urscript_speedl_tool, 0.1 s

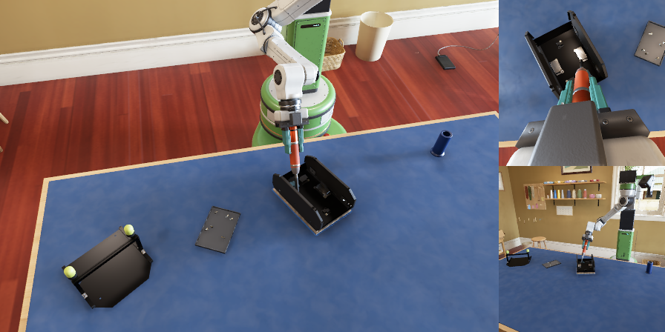R 139 913 869, 10 79 -60, -96 -9 -28, 30. Base. Camera 1819, 0 75 66, 100 0 0

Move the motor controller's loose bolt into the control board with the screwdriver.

speedl(in_tool([0.001, 0.001, 0.000, 0.09, -0.07, -0.44]), a=5)
rq_move(255)
set_base([0.000, 0.000, 0.00])
